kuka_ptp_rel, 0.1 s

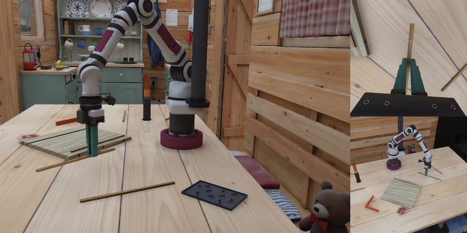R joints -39 39 104 -10 43 -15, 316 257 818, 0 1 -100, -67 74 1, 8. Camera 188 1221 1149, -13 -97 -22, -99 12 2

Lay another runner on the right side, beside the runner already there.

PTP_REL {A1 2.92, A2 -1.25, A3 1.54, A4 0.19, A5 -0.38, A6 -3.39}
GRIP(0.2)
